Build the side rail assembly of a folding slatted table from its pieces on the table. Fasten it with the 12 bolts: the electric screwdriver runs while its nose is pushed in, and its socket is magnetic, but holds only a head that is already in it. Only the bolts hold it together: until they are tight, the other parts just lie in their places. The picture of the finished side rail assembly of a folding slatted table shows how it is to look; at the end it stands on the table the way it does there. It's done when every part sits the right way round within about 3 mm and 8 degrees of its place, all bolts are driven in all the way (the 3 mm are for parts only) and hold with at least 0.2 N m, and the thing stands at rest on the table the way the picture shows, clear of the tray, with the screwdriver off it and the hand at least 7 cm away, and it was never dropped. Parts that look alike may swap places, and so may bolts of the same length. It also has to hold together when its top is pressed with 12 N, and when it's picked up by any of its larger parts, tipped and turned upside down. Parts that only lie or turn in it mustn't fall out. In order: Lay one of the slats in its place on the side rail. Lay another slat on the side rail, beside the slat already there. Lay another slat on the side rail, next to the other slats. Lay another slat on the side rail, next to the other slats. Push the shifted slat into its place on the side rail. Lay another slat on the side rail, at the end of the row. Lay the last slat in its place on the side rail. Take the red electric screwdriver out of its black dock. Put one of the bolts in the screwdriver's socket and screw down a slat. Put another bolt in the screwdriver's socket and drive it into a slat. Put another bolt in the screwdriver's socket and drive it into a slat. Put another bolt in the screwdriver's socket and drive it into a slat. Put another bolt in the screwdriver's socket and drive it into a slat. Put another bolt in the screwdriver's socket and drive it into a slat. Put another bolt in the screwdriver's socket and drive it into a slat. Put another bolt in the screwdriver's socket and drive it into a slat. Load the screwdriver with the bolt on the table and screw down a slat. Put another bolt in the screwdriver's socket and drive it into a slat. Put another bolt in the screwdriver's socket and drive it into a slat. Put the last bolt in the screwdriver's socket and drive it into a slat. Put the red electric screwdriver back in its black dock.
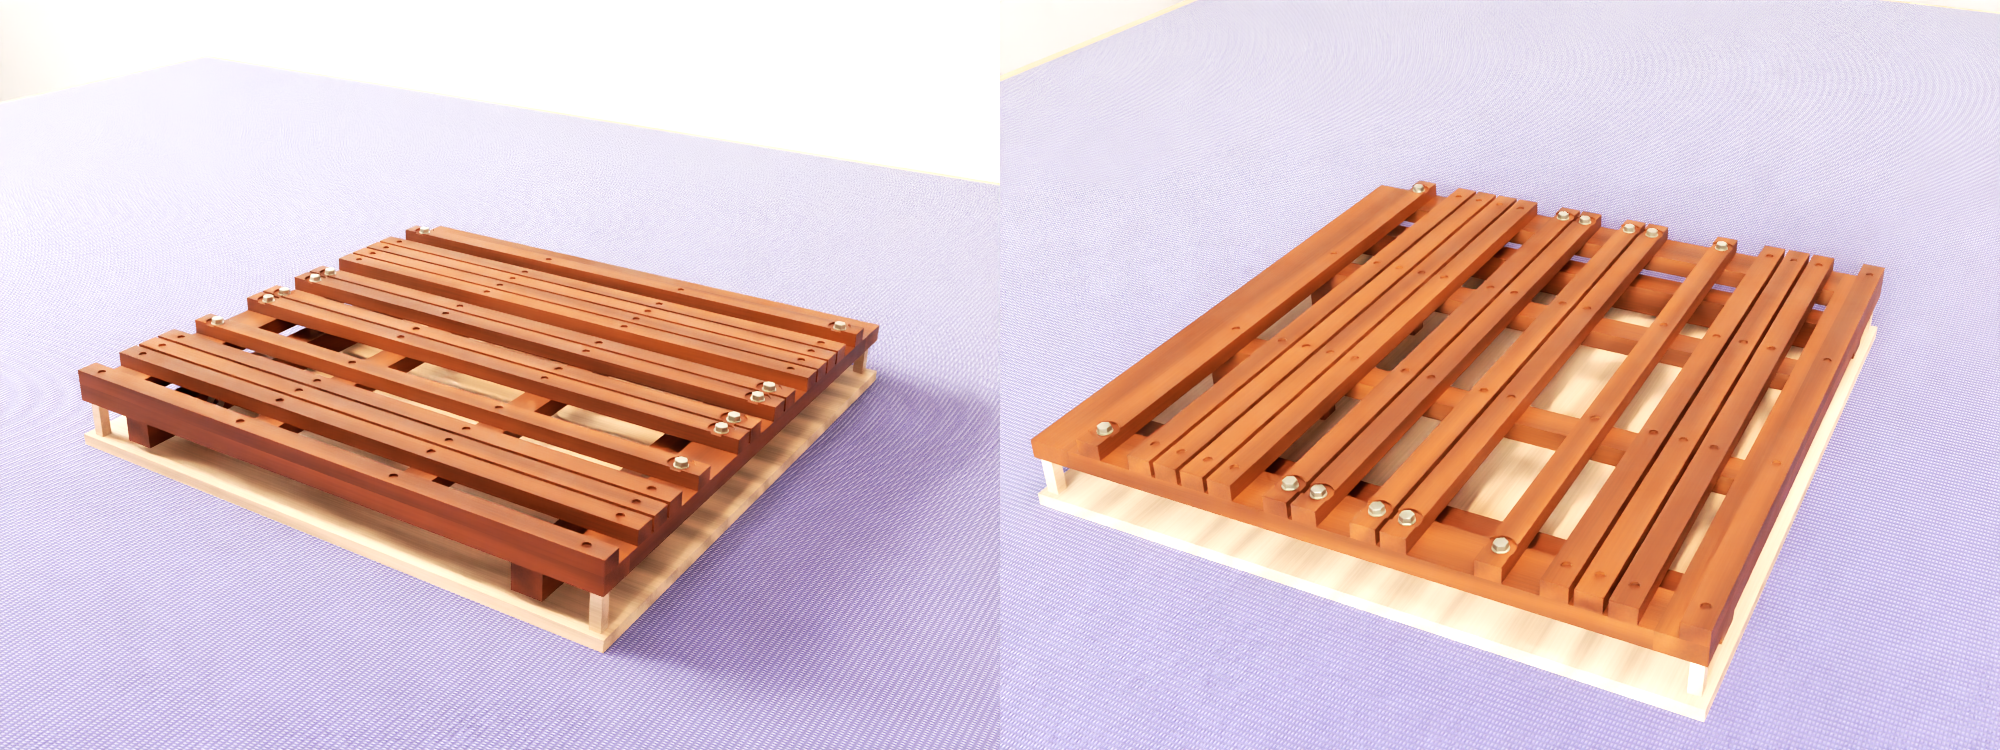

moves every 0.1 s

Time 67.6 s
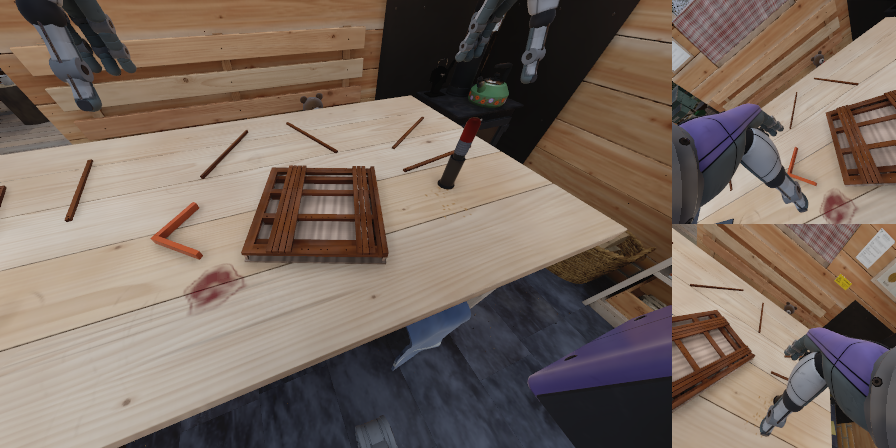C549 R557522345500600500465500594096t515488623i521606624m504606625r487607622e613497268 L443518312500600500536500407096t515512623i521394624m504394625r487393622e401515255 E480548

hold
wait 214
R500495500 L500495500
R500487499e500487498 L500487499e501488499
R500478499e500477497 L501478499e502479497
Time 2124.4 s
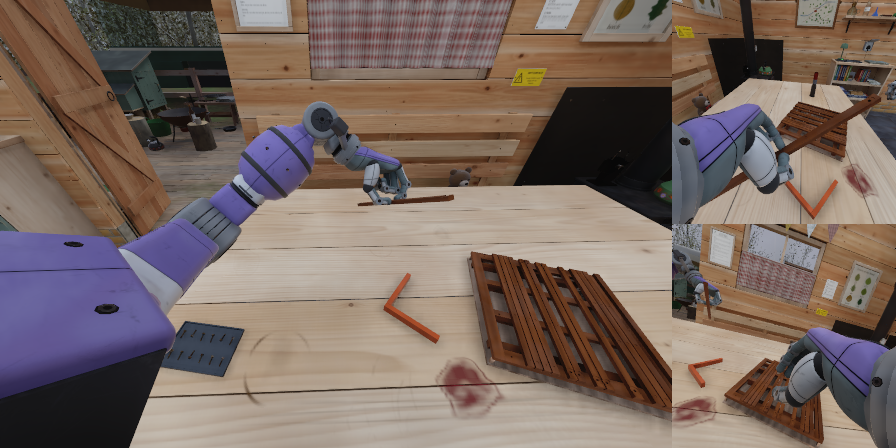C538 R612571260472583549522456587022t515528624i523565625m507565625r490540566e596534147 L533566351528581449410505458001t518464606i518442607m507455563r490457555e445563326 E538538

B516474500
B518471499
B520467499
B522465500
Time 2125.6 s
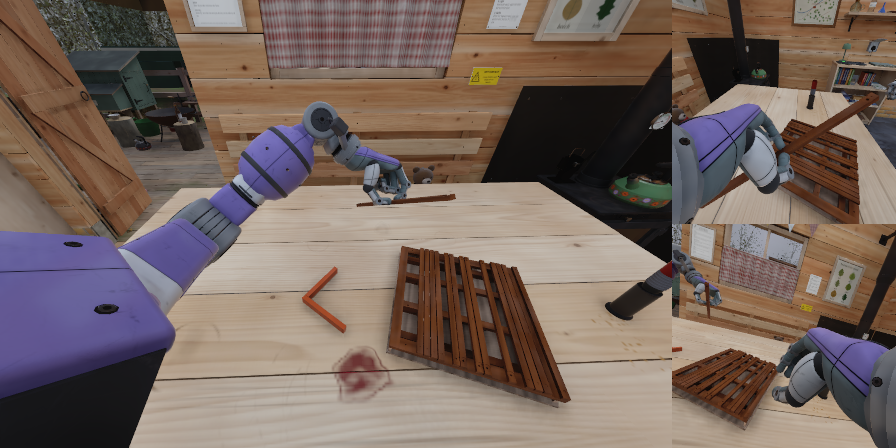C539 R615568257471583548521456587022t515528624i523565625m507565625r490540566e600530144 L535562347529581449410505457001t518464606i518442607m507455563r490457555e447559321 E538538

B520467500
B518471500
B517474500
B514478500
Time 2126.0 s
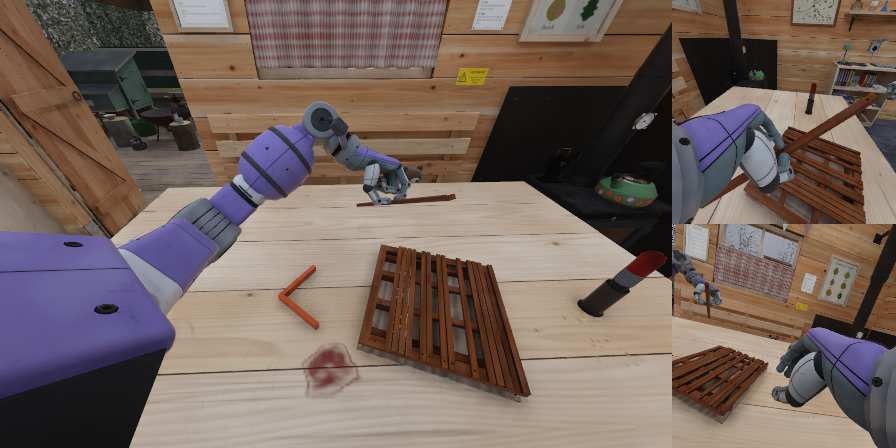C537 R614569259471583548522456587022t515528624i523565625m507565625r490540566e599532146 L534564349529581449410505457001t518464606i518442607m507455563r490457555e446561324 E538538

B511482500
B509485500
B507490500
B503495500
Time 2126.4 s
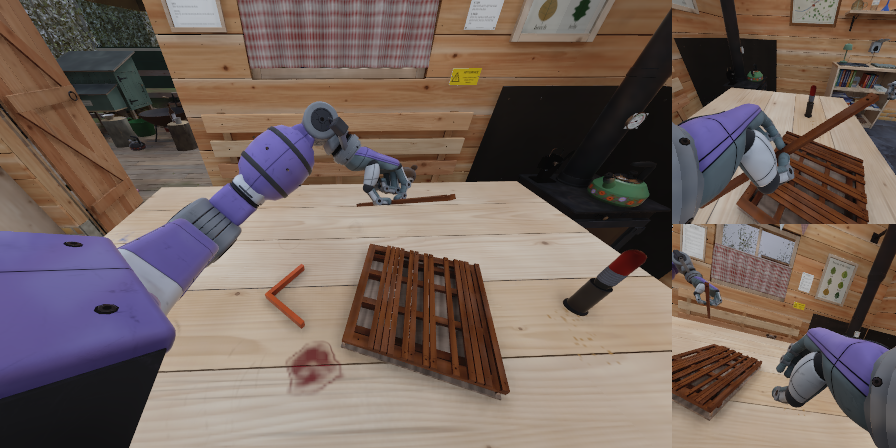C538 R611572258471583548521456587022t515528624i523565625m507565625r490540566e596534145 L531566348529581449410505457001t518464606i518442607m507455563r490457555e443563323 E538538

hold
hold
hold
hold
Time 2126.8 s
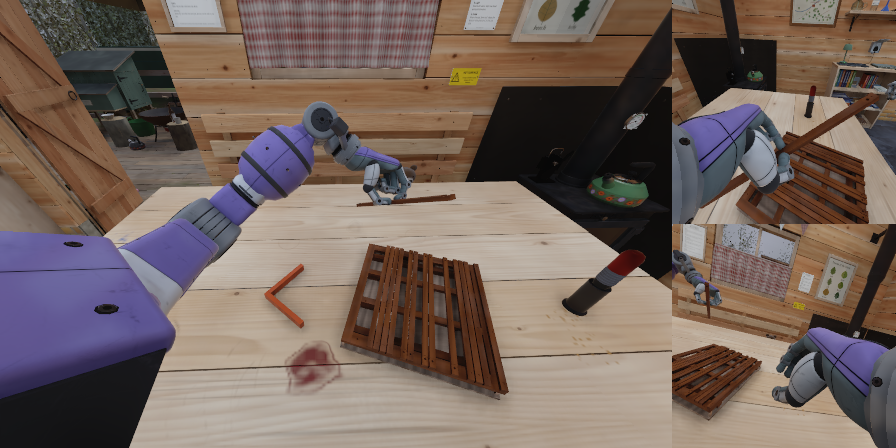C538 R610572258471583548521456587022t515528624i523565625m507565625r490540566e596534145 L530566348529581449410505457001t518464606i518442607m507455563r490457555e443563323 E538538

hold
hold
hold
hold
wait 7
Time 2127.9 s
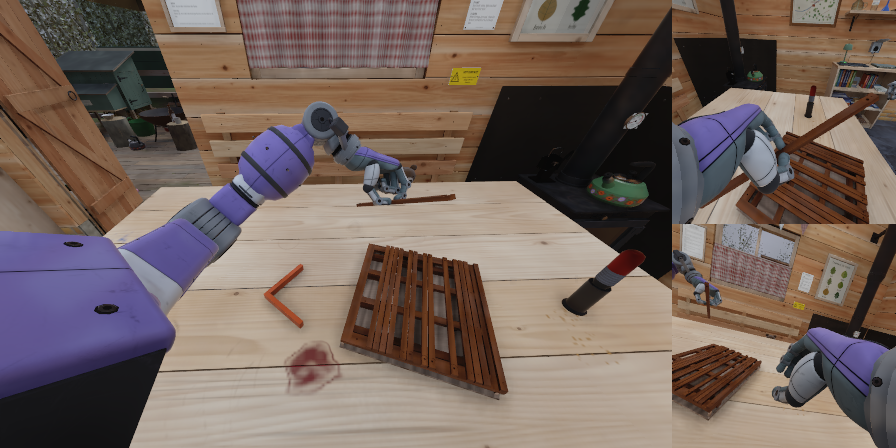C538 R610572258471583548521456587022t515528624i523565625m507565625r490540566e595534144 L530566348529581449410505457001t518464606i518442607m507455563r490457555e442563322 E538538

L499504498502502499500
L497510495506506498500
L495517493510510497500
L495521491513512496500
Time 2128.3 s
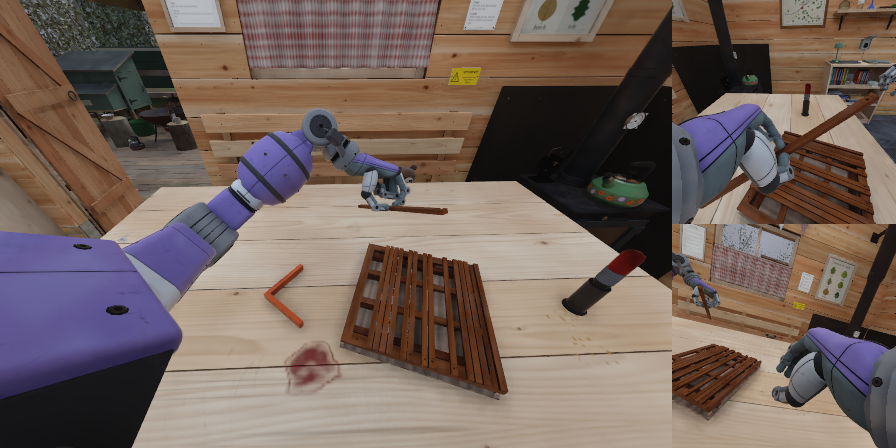C538 R610572258471583548521456587022t515528624i523565625m507565625r490540566e595534144 L529570346527584453407510465001t518464606i518442607m507455563r490457555e441565321 E538538

L495524490514514496500
L494526489515516496500
L493526489515516497500
L493525490514516498500
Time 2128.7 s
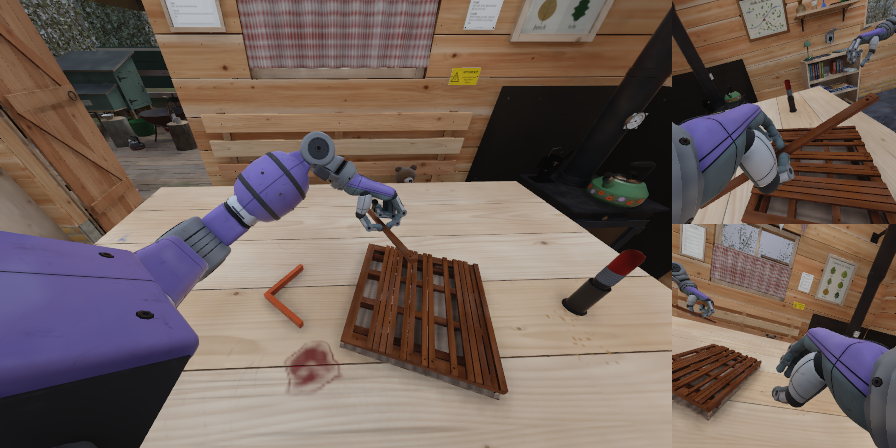C538 R610572258471583548521456587022t515528624i523565625m507565625r490540566e595534144 L527580343524591465403520486001t518464606i518442607m507455563r490457555e437570318 E538538

L493527490514517499500
L493528490514517499500
L493530490513516500500
L493533490512516500500
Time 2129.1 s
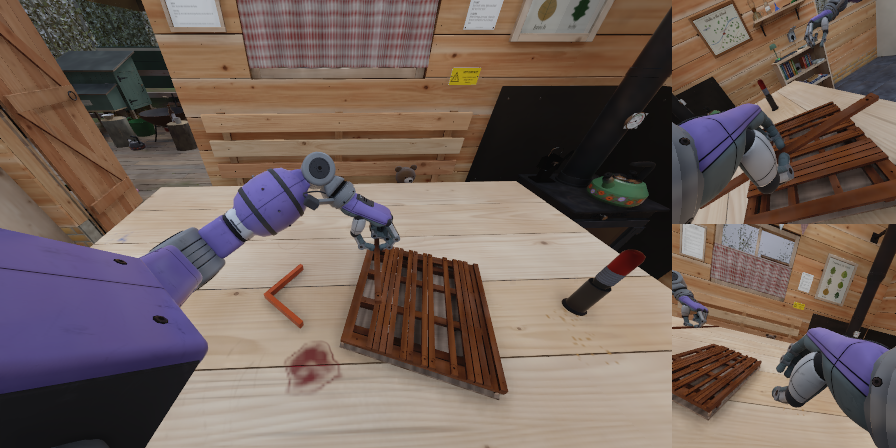C538 R610572258471583548521456587022t515528624i523565625m507565625r490540566e595534144 L523593339518596481404521517001t518464606i518442607m507455563r490457555e435574315 E538538

L495533492509513500500
L497531495506509501500
L498527498504504501500
L500525500
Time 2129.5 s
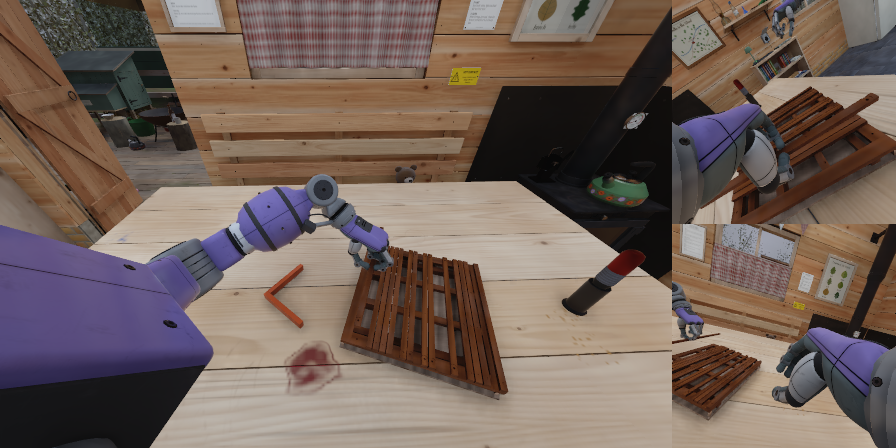C538 R610572258471583548521456587022t515528624i523565625m507565625r490540566e595534144 L521606337515598488407518532001t518464606i518442607m507455563r490457555e434577312 E538538

L500523500
L500523500
L500521500
L500516500
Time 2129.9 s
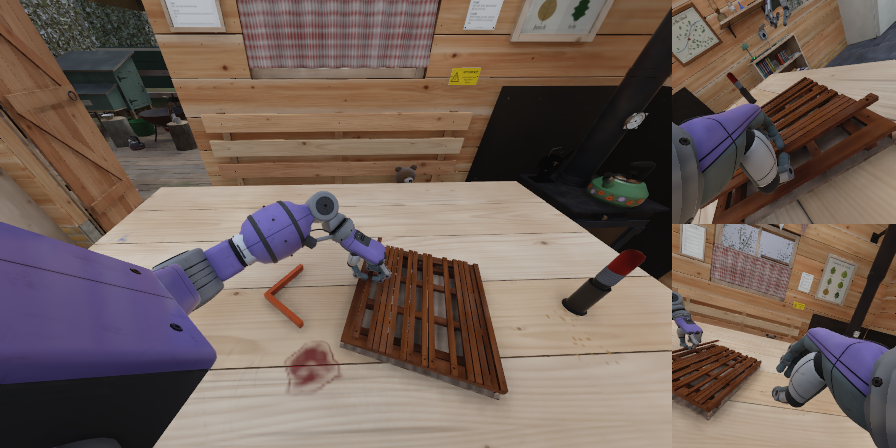C538 R610572258471583548521456587022t515528624i523565625m507565625r490540566e595534144 L521616337515598488407518533001t518464606i518442607m507455563r490457555e435581310 E538538

L500509500
L500504499
hold
L500500500
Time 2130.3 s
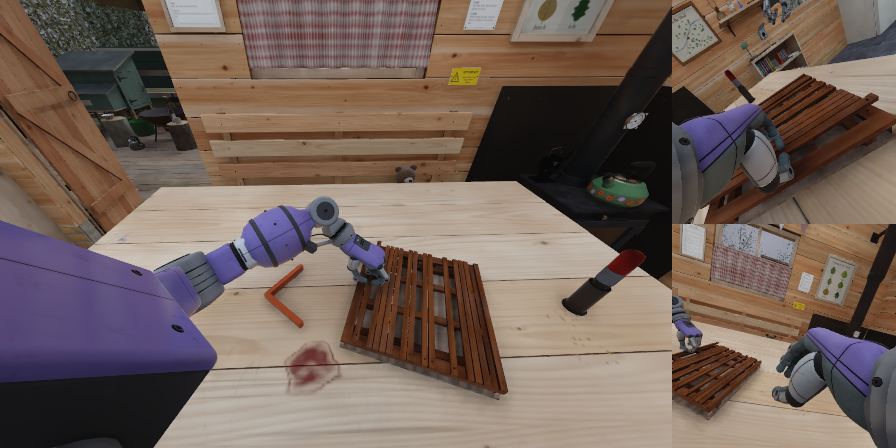C538 R610572258471583548521456587022t515528624i523565625m507565625r490540566e595534144 L521618337515598489407518532001t518464606i518442607m507455563r490457555e435581309 E538538

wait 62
Lt500493496
hold
hold
hold
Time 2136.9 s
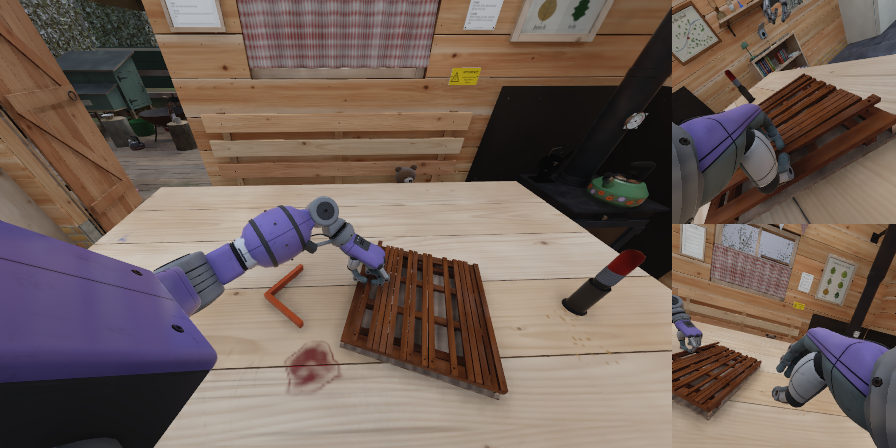C538 R610572258471583548521456587022t515528624i523565625m507565625r490540566e595534144 L521618337515598489407518532001t518464606i518442607m507455563r490457555e435581309 E538538

hold
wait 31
Lt501493497
hold
hold
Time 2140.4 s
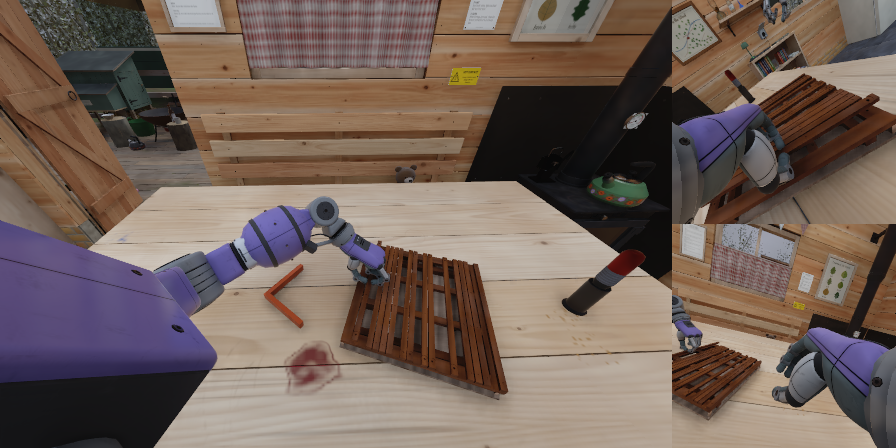C538 R610572258471583548521456587022t515528624i523565625m507565625r490540566e595534144 L521618337515598489407518532001t518464606i518442607m507455563r490457555e435581309 E538538

hold
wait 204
L500502500
L500505501499501501500
L501506501498501502500
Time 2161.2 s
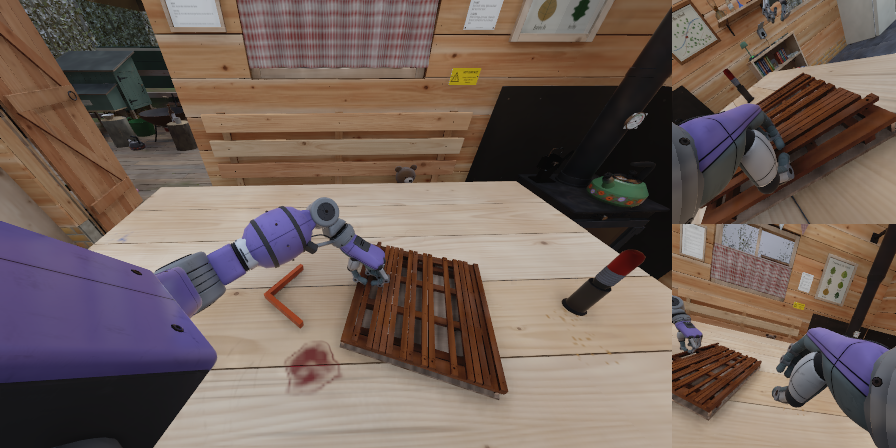C538 R610572258471583548521456587022t515528624i523565625m507565625r490540566e595534145 L521620337514598488407517533001t518464606i518442607m507455563r490457555e435582309 E538538

L501505500
L500503500
L500502500
L500502500
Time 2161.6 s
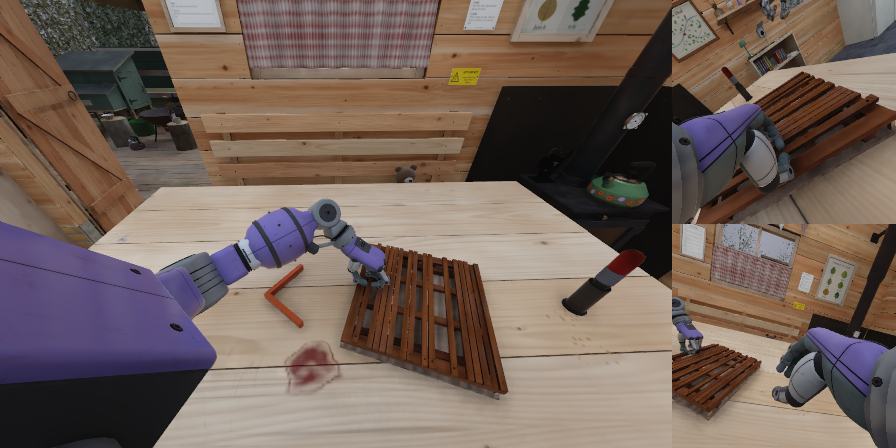C538 R610572258471583548521456587022t515528624i523565625m507565625r490540566e595534145 L521621337513598487407517533001t518464606i518442607m507455563r490457555e437582309 E538538

hold
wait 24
Lt500493496
hold
hold
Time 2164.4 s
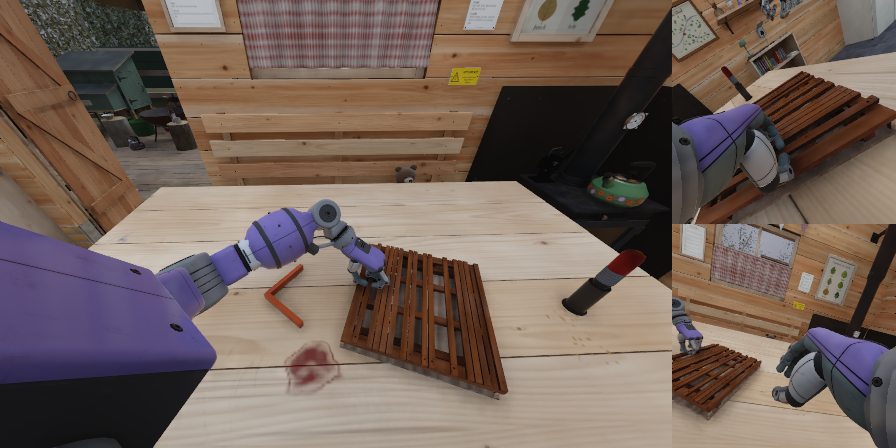C538 R610572258471583548521456587022t515528624i523565625m507565625r490540566e595534144 L521621337513598487407517533001t518464606i518442607m507455563r490457555e436582309 E538538

Li501507497
hold
hold
hold
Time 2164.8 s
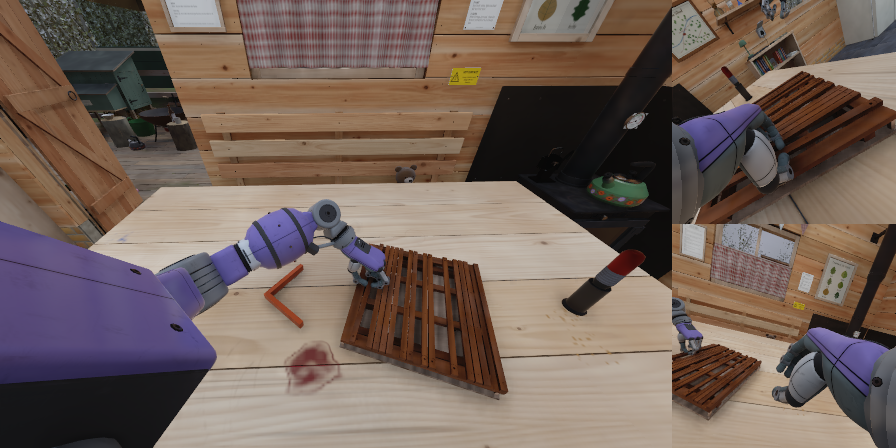C538 R610572258471583548521456587022t515528624i523565625m507565625r490540566e595534144 L521621337513598487407517533001t517464606i518442607m507455563r490457555e436582309 E538538

hold
hold
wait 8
Lt501493497
hold
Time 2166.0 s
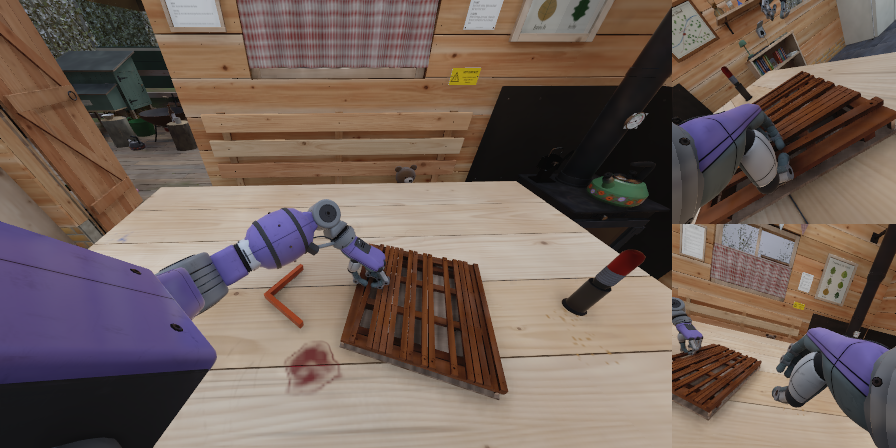C538 R610572258471583548521456587022t515528624i523565625m507565625r490540566e595534144 L521621337513598487407517533001t517464606i518442607m507455563r490457555e436582309 E538538

Li501507496
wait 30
Lt502493497
hold
hold
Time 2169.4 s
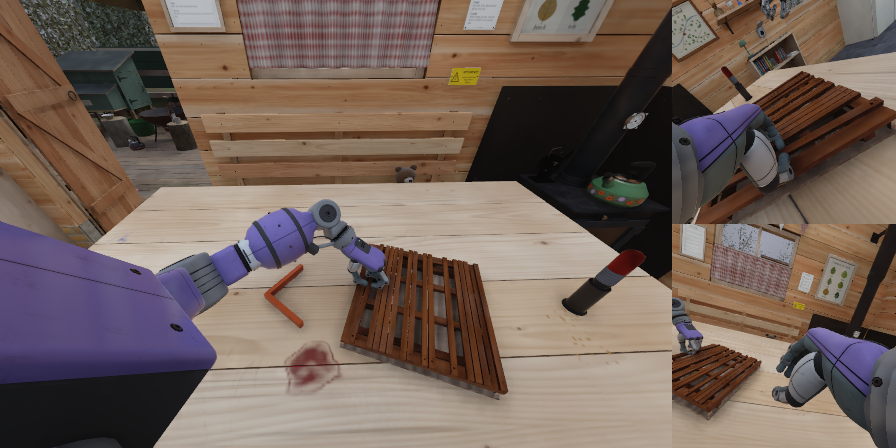C538 R610572258471583548521456587022t515528624i523565625m507565625r490540566e595534144 L521621337513598487407517533001t518464606i518442607m507455563r490457555e436582309 E538538

Lt501493497
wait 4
Li502507495
hold
hold
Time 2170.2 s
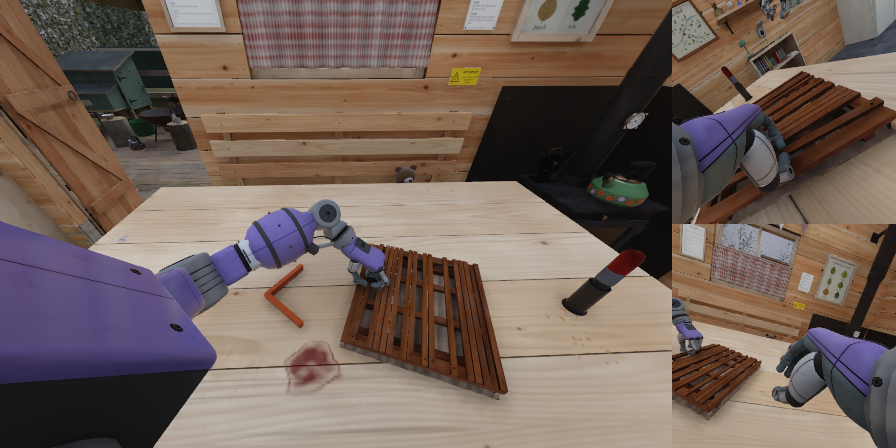C538 R610572258471583548521456587022t515528624i523565625m507565625r490540566e595534144 L521621337513598487407517533000t518464606i519442607m507455563r490457555e436582309 E538538

hold
hold
hold
hold
hold
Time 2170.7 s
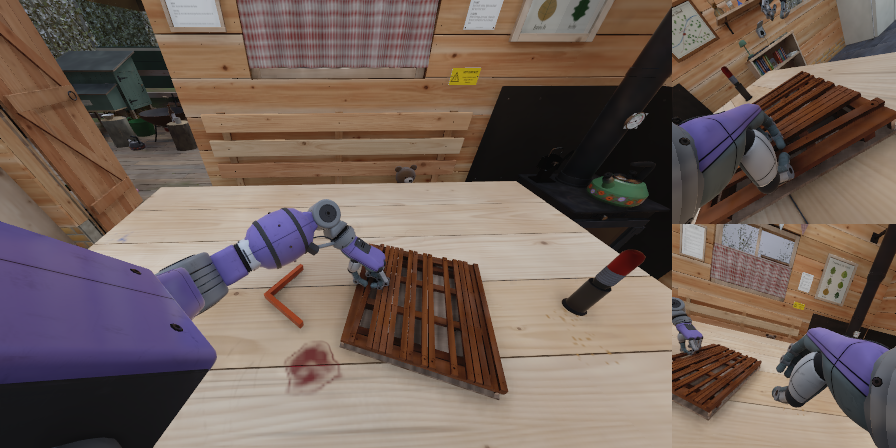C538 R610572258471583548521456587022t515528624i523565625m507565625r490540566e595534144 L521621337513598487407517533000t518464606i519443607m507455563r490457555e436582309 E538538

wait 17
Lt501493497
hold
hold
hold
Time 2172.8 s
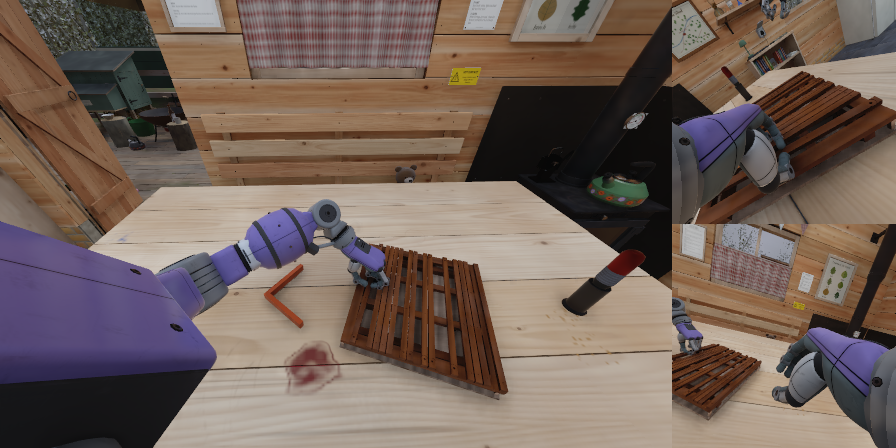C538 R610572258471583548521456587022t515528624i523565625m507565625r490540566e595534144 L521621337513598487407517533000t519464606i520443607m507455563r490457555e436582309 E538538

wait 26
Lt501493497
hold
L500499501
L500498501
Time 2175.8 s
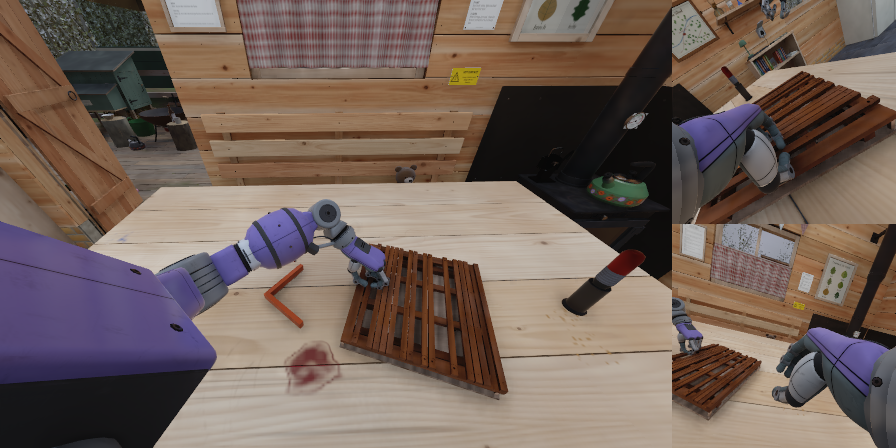C538 R610572258471583548521456587022t515528624i523565625m507565625r490540566e595534144 L521621337513598487407517533000t519464606i520443607m507455563r490457555e437582309 E538538

L500496500
L500494500
L500494500
hold
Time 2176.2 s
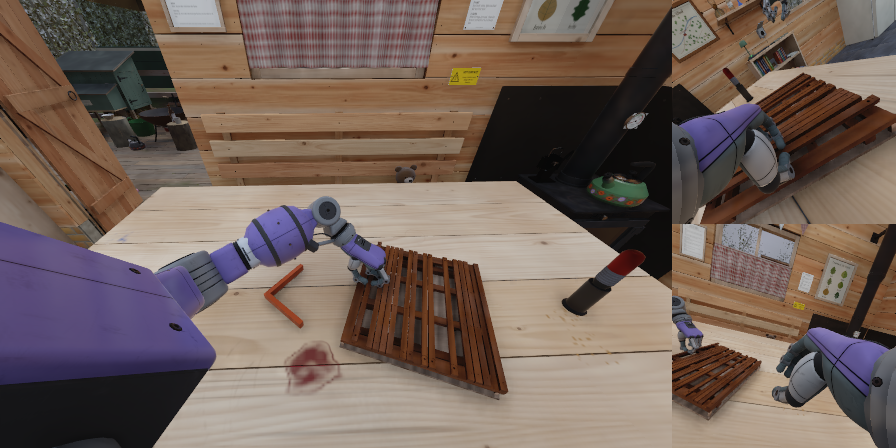C538 R610572258471583548521456587022t515528624i523565625m507565625r490540566e595534145 L521619337513598487407517533000t519464606i520443607m507455563r490457555e436581310 E538538

hold
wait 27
Li500507496
hold
Lt501493497
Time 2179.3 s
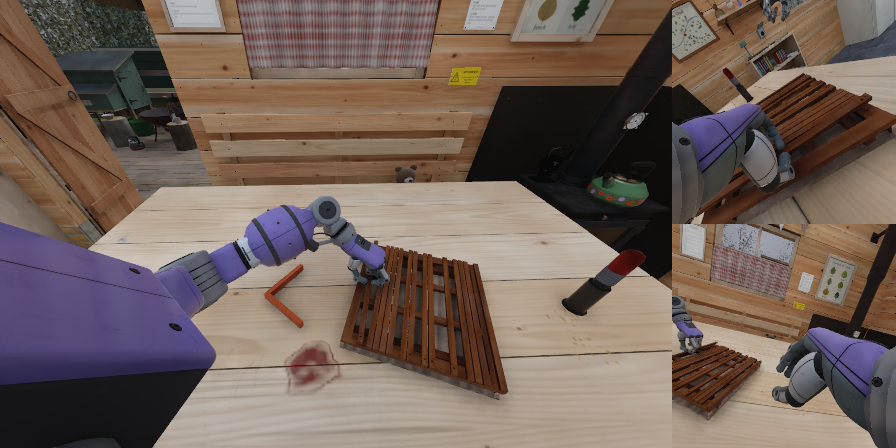C538 R610572258471583548521456587022t515528624i523565625m507565625r490540566e595534144 L521619337513598487407517533000t519464606i519443607m507455563r490457555e436581310 E538538

hold
hold
hold
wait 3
L500501501499499500500
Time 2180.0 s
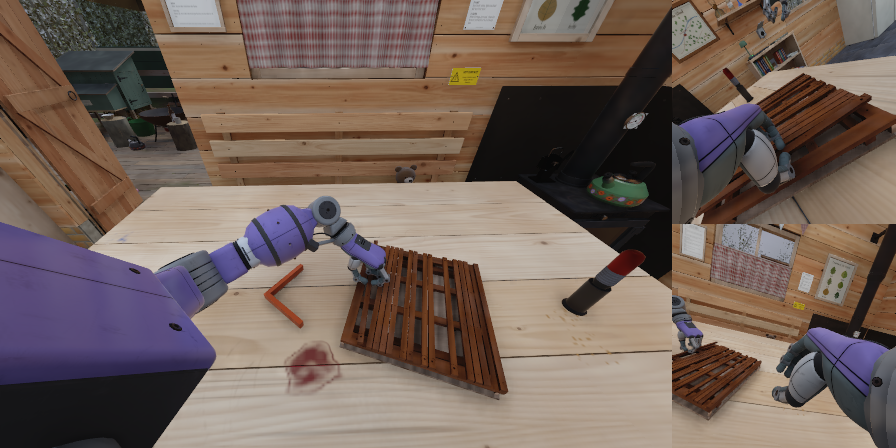C538 R610572258471583548521456587022t515528624i523565625m507565625r490540566e595534144 L521619337513598487407517533000t519464606i518443607m507455563r490457555e436581310 E538538

L501503501498498500500
L501504501
L500504501
L500503500
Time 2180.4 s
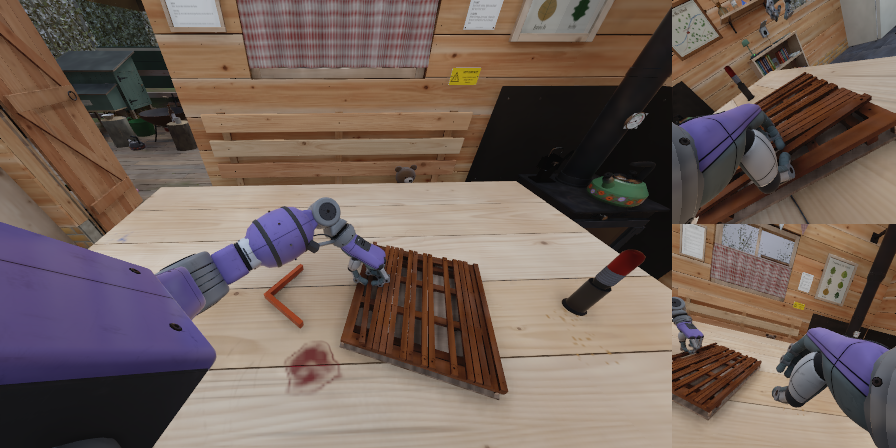C538 R610572258471583548521456587022t515528624i523565625m507565625r490540566e595534144 L522620338513598485407518531000t519464606i518443607m507455563r490457555e437582309 E538538

L500502500
L500501500
hold
hold
Lt500493497
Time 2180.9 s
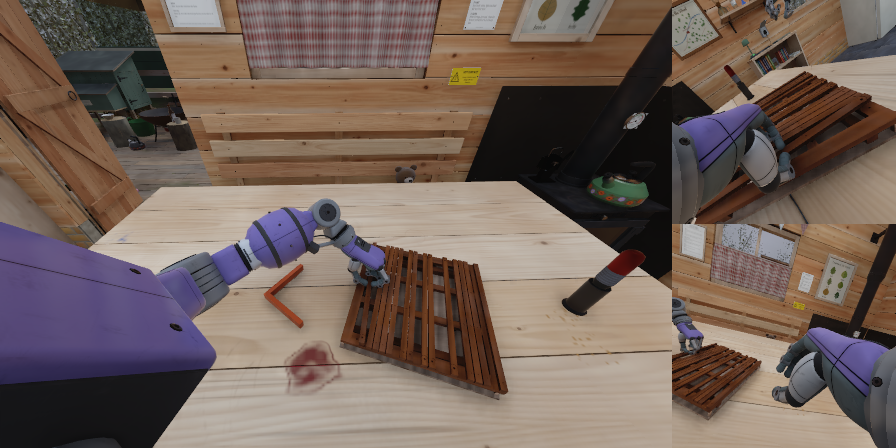C538 R610572258471583548521456587022t515528624i523565625m507565625r490540566e595534144 L522621338514598485407517531000t519464606i518443607m507455563r490457555e437582309 E538538

hold
hold
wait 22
Lt499493496
hold
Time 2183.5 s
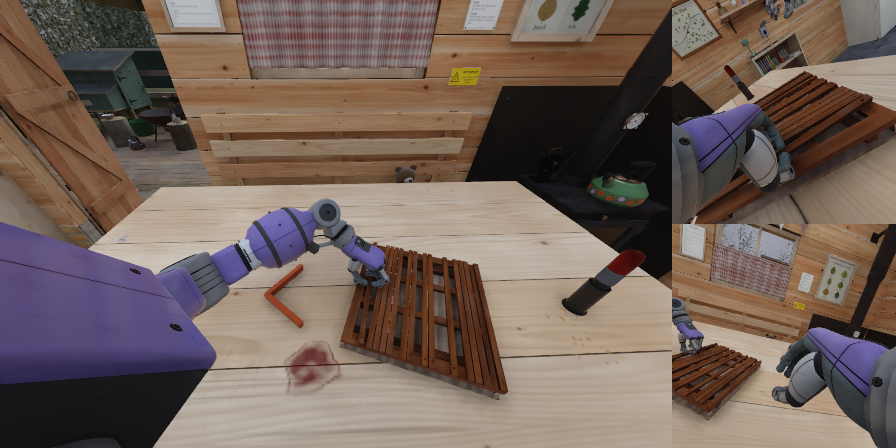C538 R610572258471583548521456587022t515528624i523565625m507565625r490540566e595534144 L522621338514598485407517531000t519464606i518443607m507455563r490457555e437582309 E538538

hold
Lt500493497
hold
hold
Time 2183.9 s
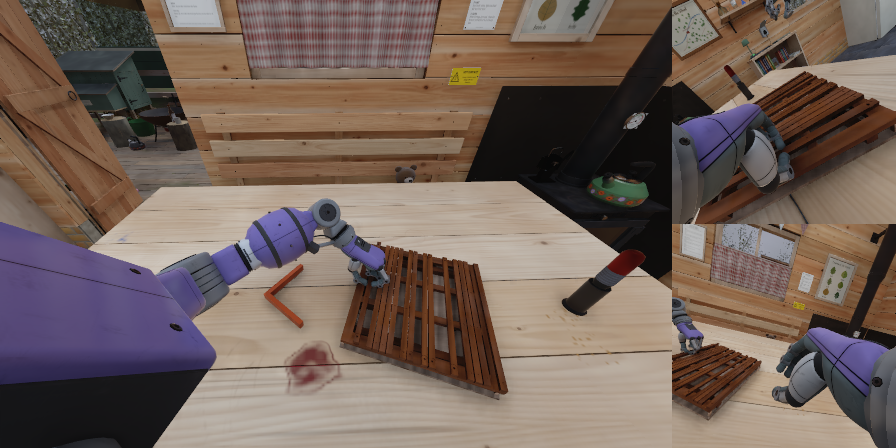C538 R610572258471583548521456587022t515528624i523565625m507565625r490540566e595534144 L522621338513598485407517531000t518464606i518442607m507455563r490457555e437582309 E538538

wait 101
Lt500494497
hold
hold
hold
hold
hold
hold
hold
hold
hold
hold
hold
hold
hold
hold
hold
hold
hold
hold
hold
hold
hold
hold
hold
hold
hold
hold
hold
hold
hold
Li502508495
hold
L500499500
L500496500
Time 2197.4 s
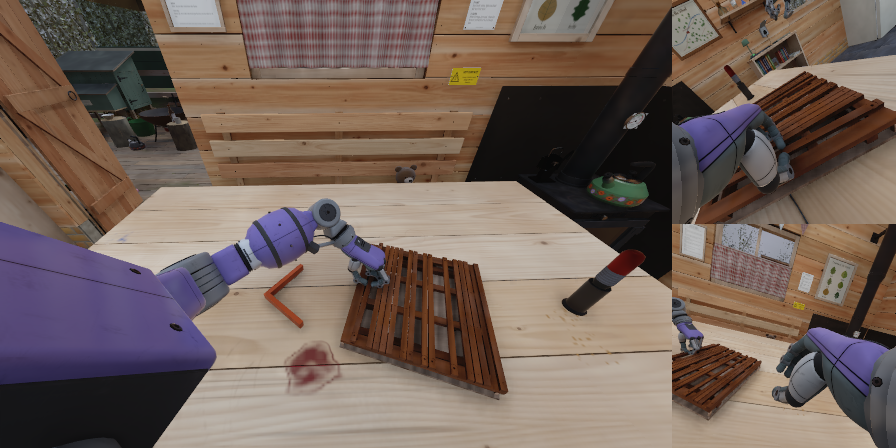C538 R610572258471583548521456587022t515528624i523565625m507565625r490540566e595534144 L522621337513598485407517531000t518464606i519443607m507455563r490457555e437582309 E538538

L499493500
L499494499
L500497499
hold
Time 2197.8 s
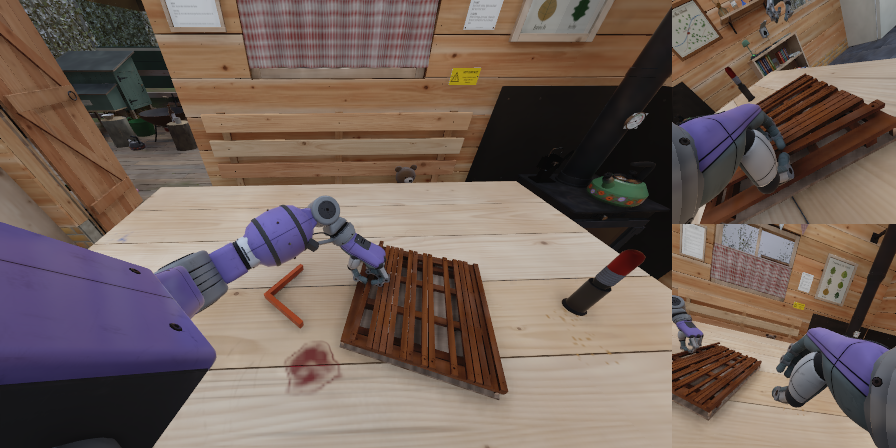C538 R610572258471583548521456587022t515528624i523565625m507565625r490540566e595534145 L521619337513598485407517531000t518464606i519443607m507455563r490457555e436581310 E538538

hold
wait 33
Lt501494497
L500501501499498500500
L500503501496496500500
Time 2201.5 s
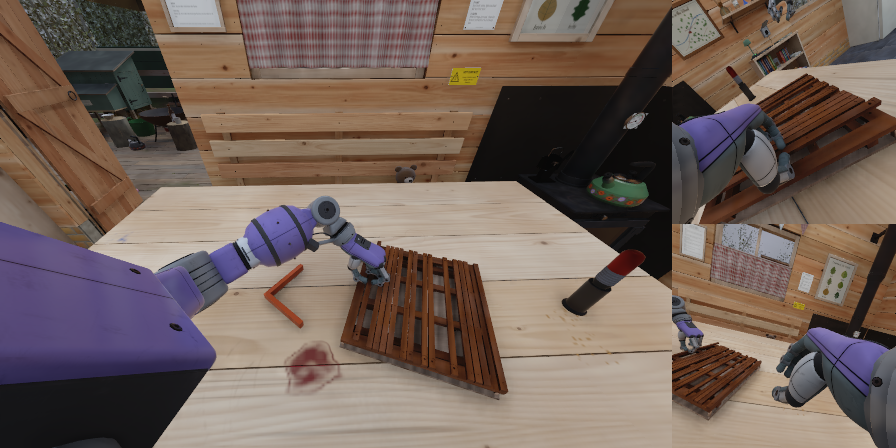C538 R610572258471583548521456587022t515528624i523565625m507565625r490540566e595534145 L521619337514598485406518529000t519464606i519443607m507455563r490457555e436581310 E538538

L500504501496496499500
L500504501
L500503500
L500503499
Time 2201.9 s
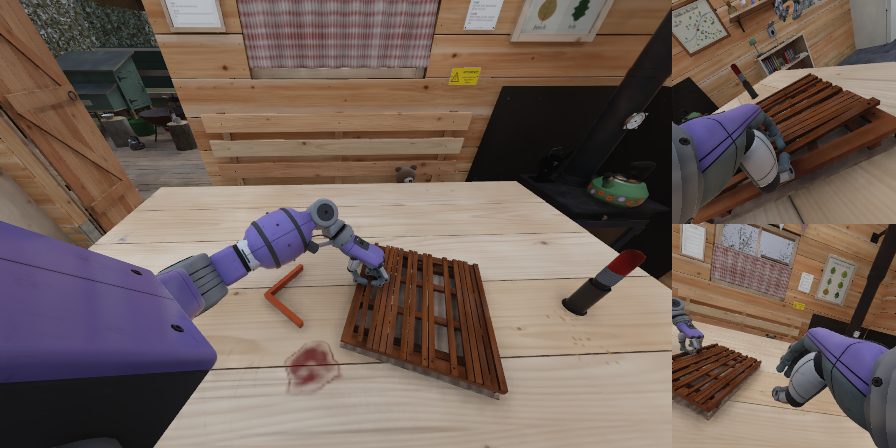C538 R610572258471583548521456587022t515528624i523565625m507565625r490540566e595534144 L522620338515597482405519526000t519464606i519443607m507455563r490457555e436582309 E538538

hold
hold
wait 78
L500499500
L500497500
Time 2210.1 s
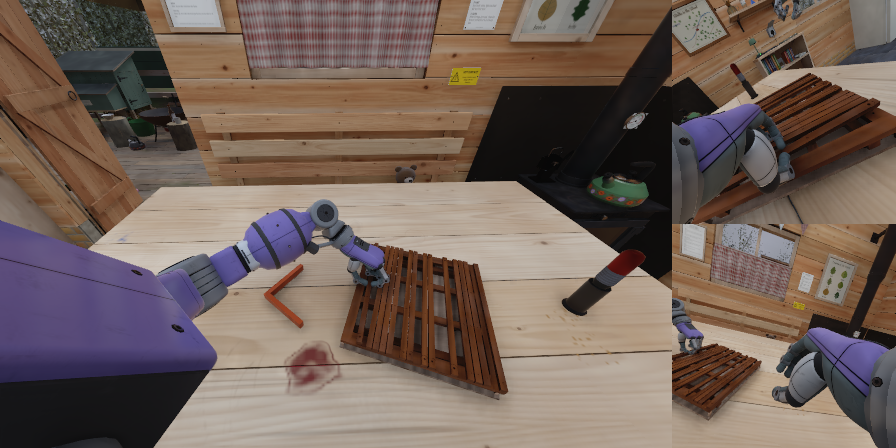C538 R610572258471583548521456587022t515528624i523565625m507565625r490540566e595534144 L522620337515597482405519526000t519464606i519443607m507455563r490457555e436582309 E538538

L500496500
L500497500
hold
hold
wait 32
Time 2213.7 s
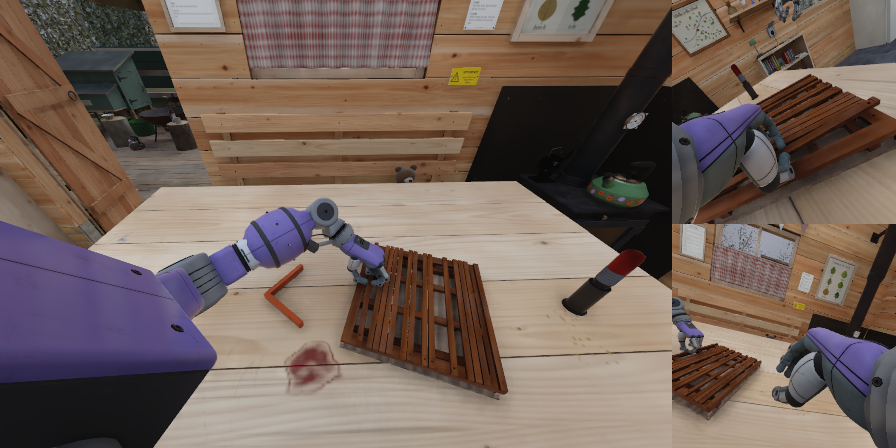C538 R610572258471583548521456587022t515528624i523565625m507565625r490540566e595534144 L522620337515597482405519526000t519464606i519443607m507455563r490457555e436582309 E538538

Lt501494498
hold
hold
L500500500500502500500t501493497
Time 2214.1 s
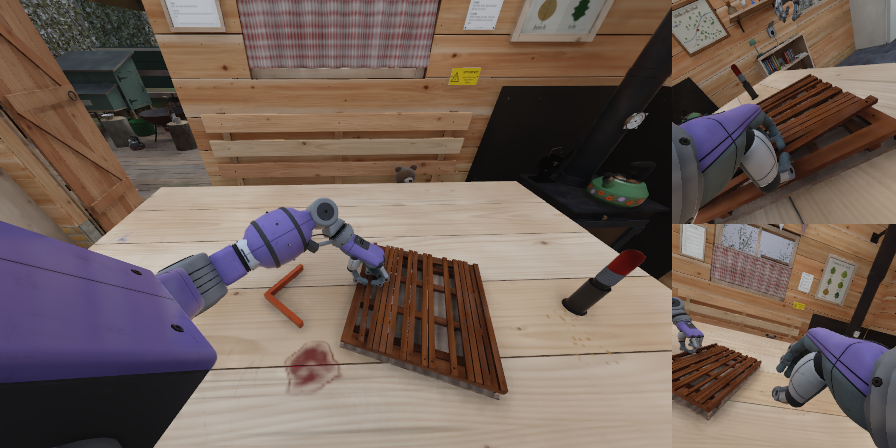C538 R610572258471583548521456587022t515528624i523565625m507565625r490540566e595534144 L522620337515597482405519526000t519465606i519443607m507455563r490457555e436582309 E538538

L500501500500505500500
L501502500
L501503500500502500500
L500503500
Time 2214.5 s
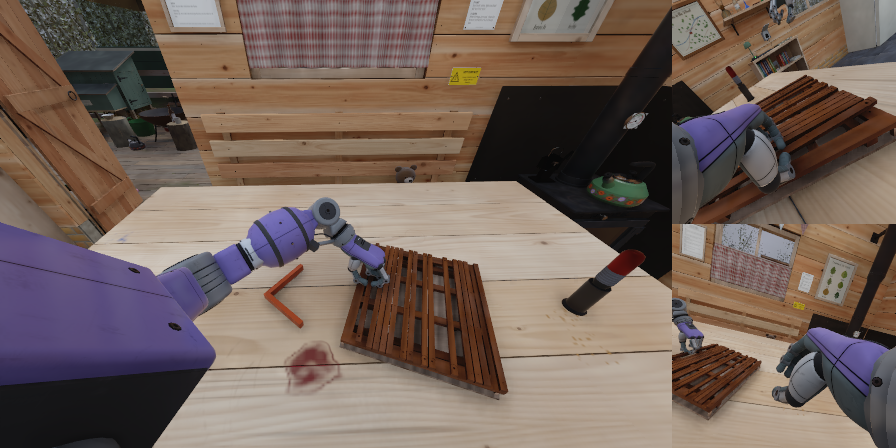C538 R610572258471583548521456587022t515528624i523565625m507565625r490540566e595534144 L522621337514597481407519531000t519464606i519443607m507455563r490457555e438582309 E538538

L500502500
L500502500
hold
hold
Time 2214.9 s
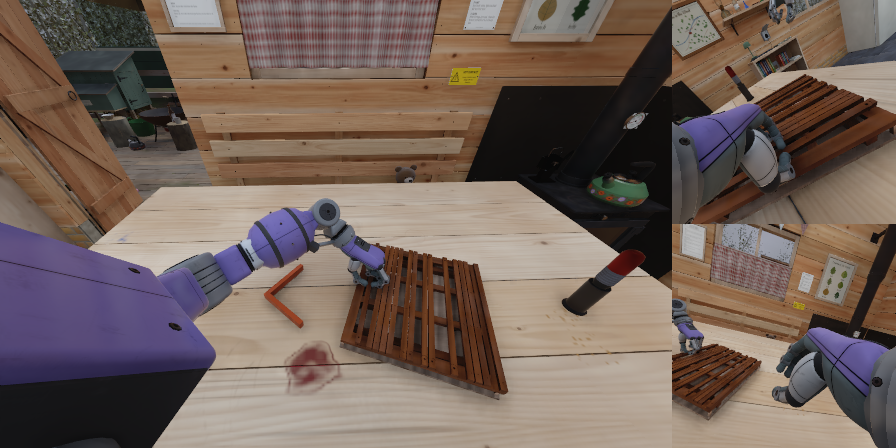C538 R610572258471583548521456587022t515528624i523565625m507565625r490540566e595534145 L522621337514597481407519531000t519464606i519443607m507455563r490457555e438582309 E538538

hold
hold
hold
hold
hold
hold
hold
hold
hold
hold
hold
Lt500493497i501507496
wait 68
L500499500
L500497500
L500495500
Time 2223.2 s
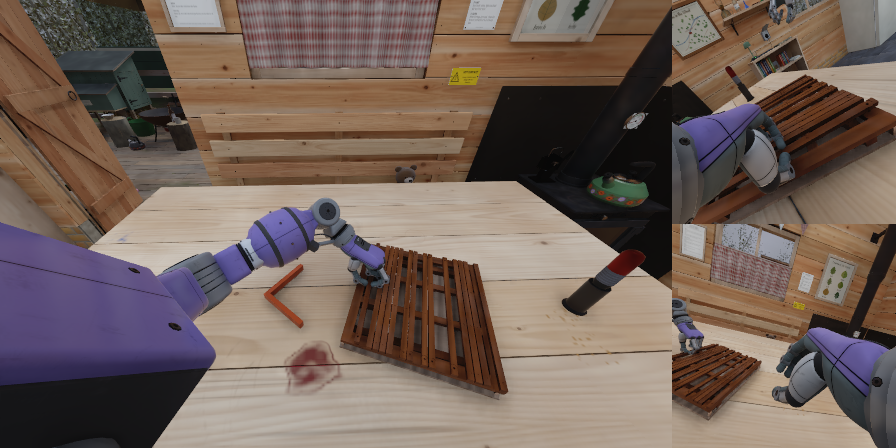C538 R610572258471583548521456587022t515528624i523565625m507565625r490540566e595534144 L522620337514597481407519531000t519464606i520443607m507455563r490457555e438582309 E538538

L500495501
hold
L500499500
hold
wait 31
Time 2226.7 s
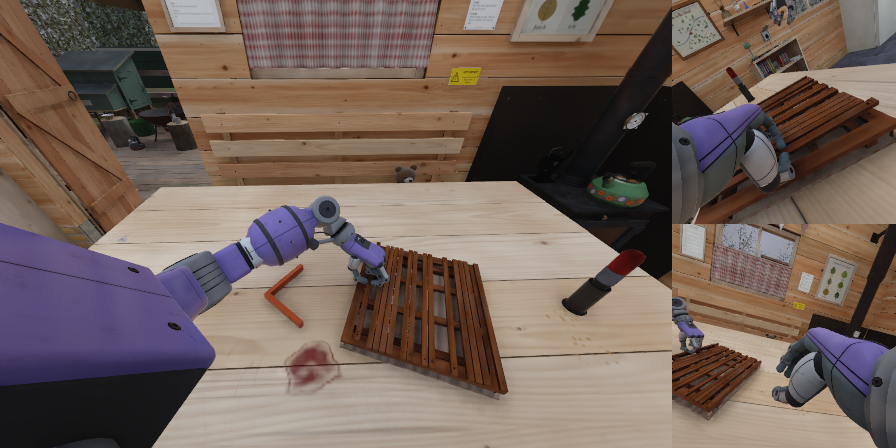C538 R610572258471583548521456587022t515528624i523565625m507565625r490540566e595534144 L522619337514597481407519531000t519464606i520443607m507455563r490457555e438582310 E538538

Lt499493497
hold
L500501500
L500502500500501500500
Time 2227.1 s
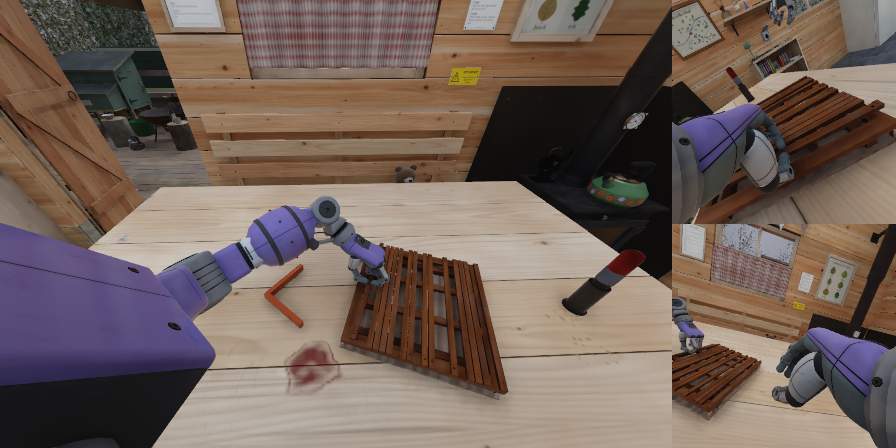C538 R610572258471583548521456587022t515528624i523565625m507565625r490540566e595534145 L522620337514597481407519531000t518464606i519443607m507455563r490457555e438582310 E538538

L500503500500502500500t501493497
L500503500
L500503500
hold
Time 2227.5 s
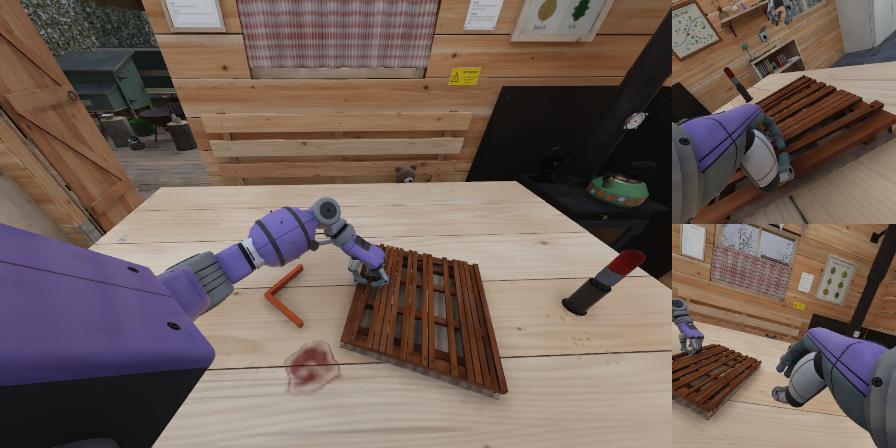C538 R610572258471583548521456587022t515528624i523565625m507565625r490540566e595534144 L522621337514597481407520532000t518464606i520443607m507455563r490457555e439582310 E538538

L500502500
hold
hold
hold
hold
hold
hold
hold
hold
hold
hold
hold
hold
hold
hold
hold
hold
hold
hold
hold
hold
hold
hold
hold
hold
hold
hold
hold
hold
hold
Lt502493497
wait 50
L500499499
